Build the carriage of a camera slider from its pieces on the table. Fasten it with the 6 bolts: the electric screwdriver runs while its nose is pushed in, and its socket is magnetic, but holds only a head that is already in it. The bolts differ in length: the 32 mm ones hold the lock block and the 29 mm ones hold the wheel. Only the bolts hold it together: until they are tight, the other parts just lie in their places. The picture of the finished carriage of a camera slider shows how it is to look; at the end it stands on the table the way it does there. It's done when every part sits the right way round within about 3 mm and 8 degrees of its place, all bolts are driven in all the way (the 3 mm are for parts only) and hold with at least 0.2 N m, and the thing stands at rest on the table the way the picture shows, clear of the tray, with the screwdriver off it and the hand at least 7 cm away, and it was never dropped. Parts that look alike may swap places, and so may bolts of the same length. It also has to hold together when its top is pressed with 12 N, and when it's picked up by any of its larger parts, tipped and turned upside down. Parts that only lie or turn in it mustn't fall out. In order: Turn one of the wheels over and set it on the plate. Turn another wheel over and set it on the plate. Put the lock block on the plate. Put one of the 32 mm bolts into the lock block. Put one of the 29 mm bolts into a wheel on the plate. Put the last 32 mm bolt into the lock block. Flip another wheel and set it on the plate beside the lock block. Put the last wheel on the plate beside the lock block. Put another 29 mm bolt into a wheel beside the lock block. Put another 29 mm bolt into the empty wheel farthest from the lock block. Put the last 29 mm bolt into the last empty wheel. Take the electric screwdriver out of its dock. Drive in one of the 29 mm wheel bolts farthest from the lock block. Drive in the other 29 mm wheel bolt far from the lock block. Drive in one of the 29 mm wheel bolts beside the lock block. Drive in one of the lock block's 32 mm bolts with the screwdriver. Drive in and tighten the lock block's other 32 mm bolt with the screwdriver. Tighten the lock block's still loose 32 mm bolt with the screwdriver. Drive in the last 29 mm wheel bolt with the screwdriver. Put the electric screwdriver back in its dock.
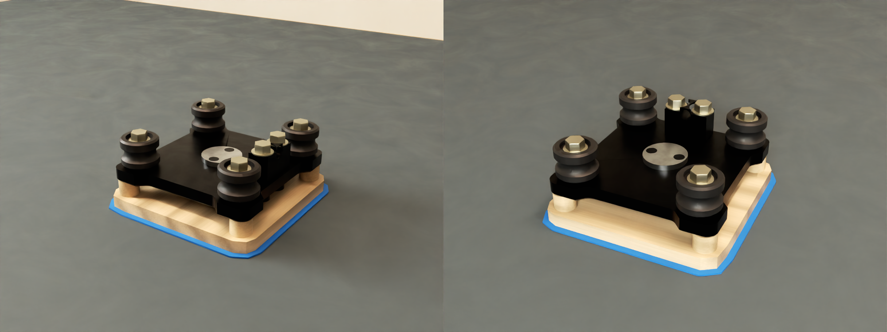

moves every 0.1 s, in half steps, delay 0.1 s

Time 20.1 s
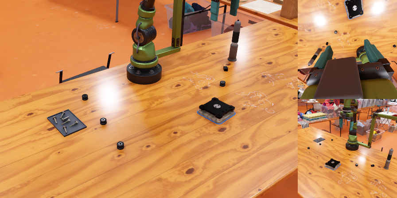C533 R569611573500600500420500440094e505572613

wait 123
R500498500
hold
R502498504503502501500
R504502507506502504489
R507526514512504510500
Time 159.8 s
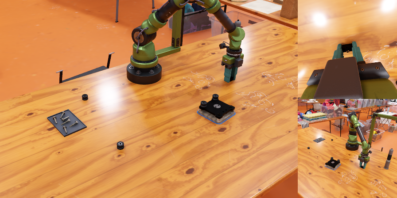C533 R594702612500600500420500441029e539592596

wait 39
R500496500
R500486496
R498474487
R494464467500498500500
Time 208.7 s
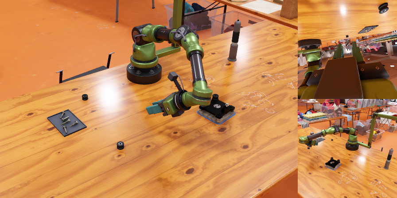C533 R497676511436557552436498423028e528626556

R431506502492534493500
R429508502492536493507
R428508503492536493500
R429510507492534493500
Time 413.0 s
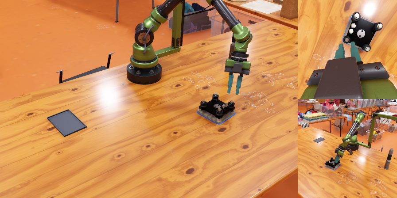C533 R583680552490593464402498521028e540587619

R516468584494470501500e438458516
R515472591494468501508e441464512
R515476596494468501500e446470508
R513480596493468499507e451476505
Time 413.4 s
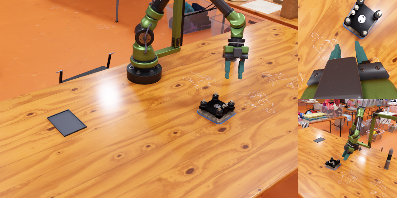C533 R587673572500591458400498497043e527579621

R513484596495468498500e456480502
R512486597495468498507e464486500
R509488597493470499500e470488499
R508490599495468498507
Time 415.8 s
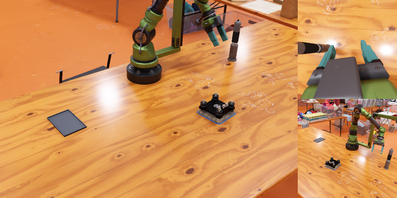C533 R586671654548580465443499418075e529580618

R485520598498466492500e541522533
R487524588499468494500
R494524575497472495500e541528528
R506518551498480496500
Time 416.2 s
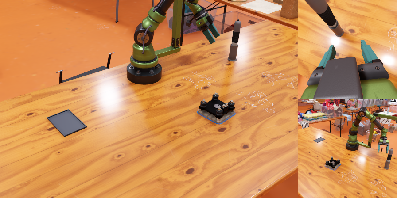C533 R583676673559577476464499407075e538586625

R515512526501488497500
R515506508502494499500
R509502500
R504498498500498500500
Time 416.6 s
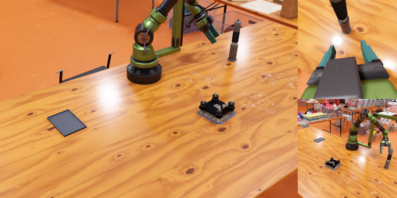C533 R586678677561577480469500405075e540588626

R502498499
R500500500
hold
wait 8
R504500498
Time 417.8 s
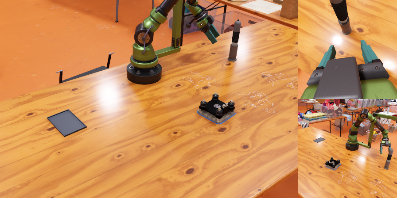C533 R586677676561576480470500405075e540587626

R508500498500500500495
R523500493
R543500487500500500489
R553500484
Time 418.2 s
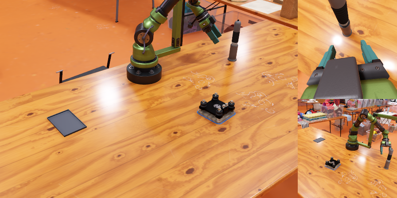C533 R591677675561577480470500405068e541588625

R554500483501500497488
R554500483
R553500484500500500496
R545500486
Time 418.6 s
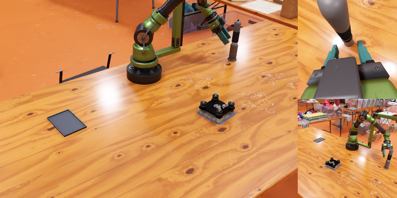C533 R603677671562576480470500405052e544591622

R533500490
R521500494
R512500496500500500460
R504500498500500500460
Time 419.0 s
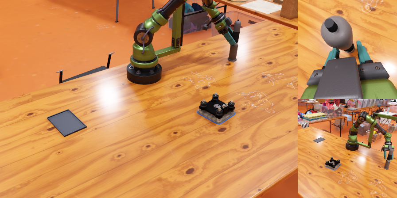C533 R609678670562576480470500405039e546592621

R500500500500500500461
R500500500
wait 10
Re469474536
hold
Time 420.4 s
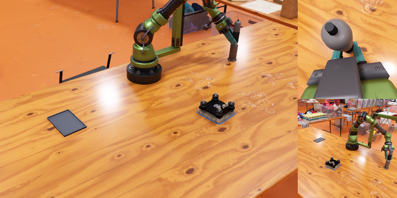C533 R609677670562576480470500405033e543590624

hold
hold
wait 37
R500498500
R500492500
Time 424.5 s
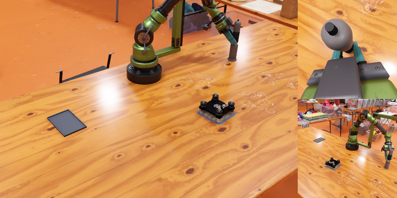C533 R609677670562576480470500405033e542589626

R500480500
R500464500
R500452500499500498500
R500444500
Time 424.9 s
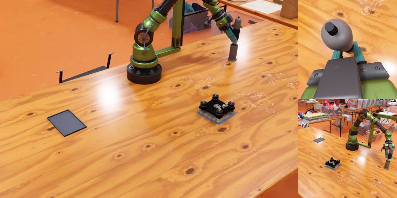C533 R609671669562576480470500405033e538586625

R500442500
R502442499
R501444497
R500444491500504500500
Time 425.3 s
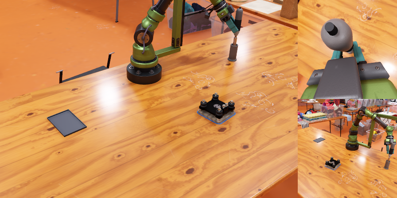C533 R609658669562576481470500405033e532582623

R499450471500510500500
R499456449499518498500
R495464424499526498500
R493470407500532500500
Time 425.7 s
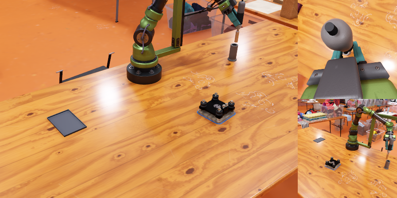C533 R608648656558576471455500411033e525578621

R490474397500536500500
R487478395500538500500
R481484397500538500500
R478490399500538500500
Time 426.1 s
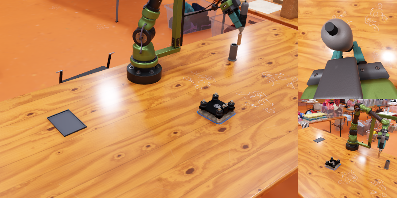C533 R604644633547577456431501427033e516575619

R474492401497538499500
R472494402497538499500
R467498405500538500500
R464500404500536500500
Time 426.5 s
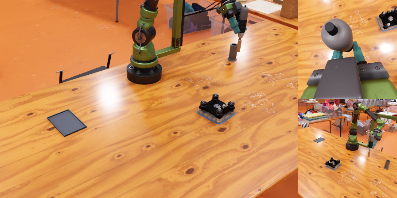C533 R599644614535576446415501447033e511573618

R462504405500536500500
R461506406500538500500
R460510408498538501500
R456514410498538501500
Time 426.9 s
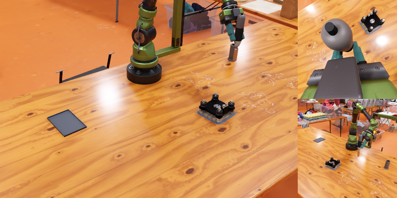C533 R590646593518577438404500473033e509573617

R453516412500538500500
R450518415500536500500
R447522419500536500500
R447528422500536500500e510506470
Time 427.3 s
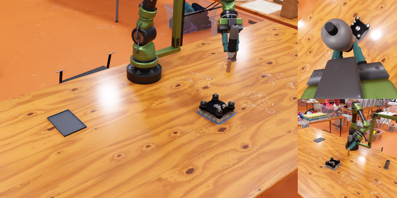C533 R579650574500577436400501501033e509573614

R450532429498536501500
R455534438498532501500
R467530458500522500500
R479524477500512500500
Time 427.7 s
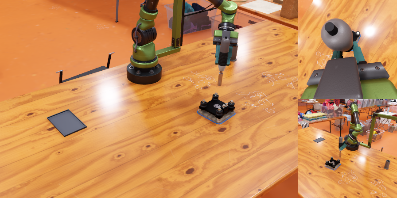C533 R570658560485577438403500524033e512575607

R490516489
R498506496500502500500
hold
R501498502
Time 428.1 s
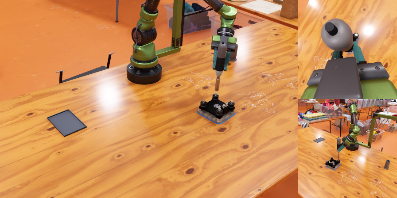C533 R569660559483577439404500527033e513575606

hold
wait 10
R500502500
R500504500
R500510500
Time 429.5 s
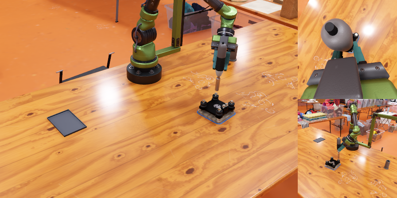C533 R569661559483577439404500527033e513576606

R500514500
R500510500
R500504500
R500504500
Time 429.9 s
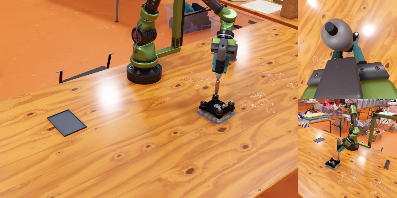C533 R569663559483577439404500527033e514576605

R500504500
R500502500498500501500
R500502500
hold
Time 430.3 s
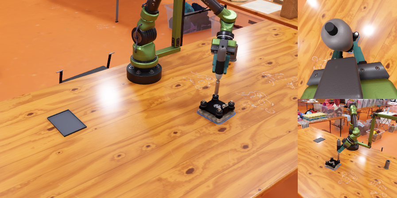C533 R569664559483577438404500526033e515576604

hold
hold
hold
Re503498514
hold
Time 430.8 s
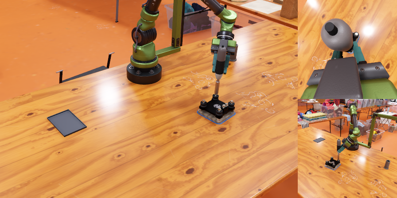C533 R569664559483576438404500527033e515576606

R500502500
hold
hold
hold
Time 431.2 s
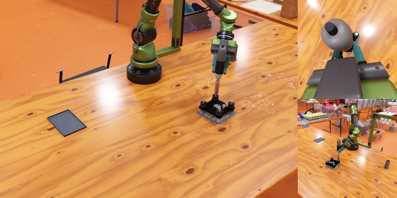C533 R569664559483576438404500527033e516576606

hold
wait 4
R500500500
R500498500
R500496500
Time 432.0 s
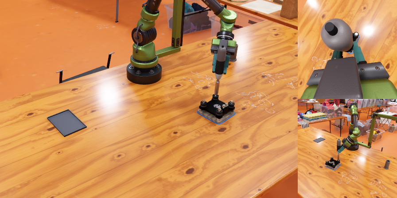C533 R569664559483577438404500527033e515576606

hold
hold
R500500500
hold
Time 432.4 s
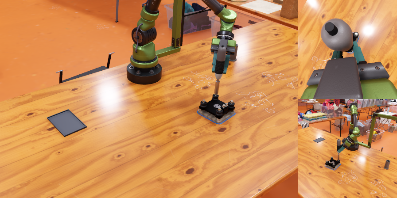C533 R568664559483577438404500527033e515576606

R498502501
hold
hold
hold
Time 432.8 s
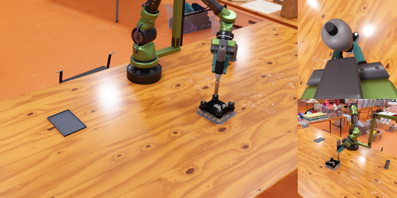C533 R568664559483577438404500527033e515576606

hold
Re503500510
hold
hold
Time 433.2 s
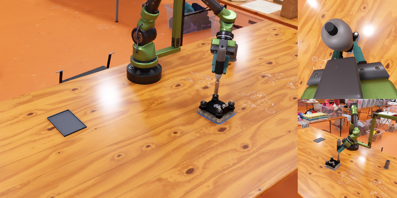C533 R568664559483577438404500526033e516576608

hold
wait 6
R500502500
R500506500
R501508497
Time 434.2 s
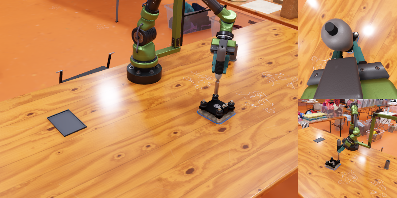C533 R568664559483577438404500527033e516576608

hold
R498508496
hold
R499508503
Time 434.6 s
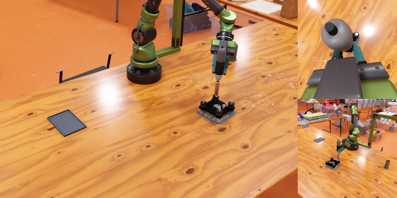C533 R568665558483576437404501527033e516576607

R499508503
R499508503
hold
R499508503
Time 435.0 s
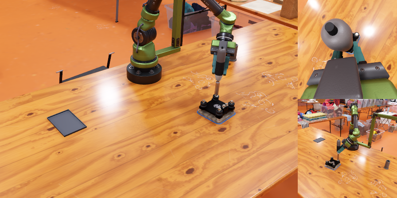C533 R568665558483576437404501527033e516576607

hold
hold
hold
hold
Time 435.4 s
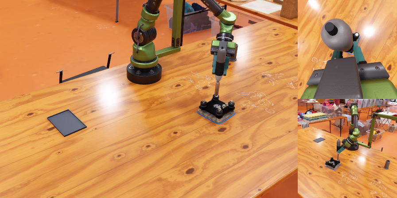C533 R569665558483575437404501527033e517576607

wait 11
R497504504
R497500504
R499496503
R499492503
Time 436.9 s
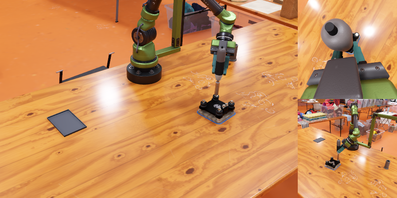C533 R568664558483576437404501527033e516576608

R499492503
R500490500
R500488500
R501484502
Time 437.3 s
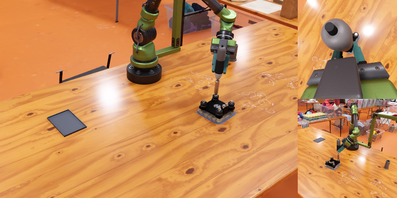C533 R568663559483577438404500527033e515576608

R501482502
R502486499
R502492499
hold
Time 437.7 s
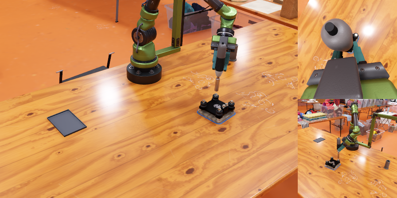C533 R568660559483577438404500527033e514575609

hold
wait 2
Re502498513
hold
hold
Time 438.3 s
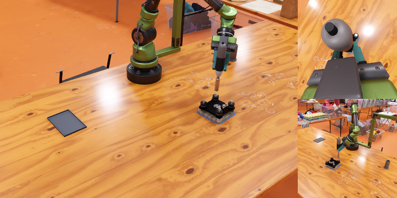C533 R568660559483577438404500526033e514575610

hold
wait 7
R500500500
R500502500
R499506498
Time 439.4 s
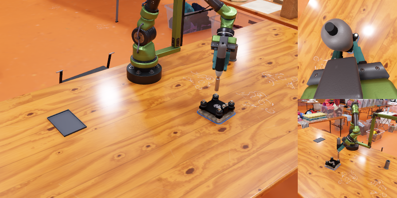C533 R568661559483577438404500527033e515575610

R501510497
R501512497
R500508500
R500504500
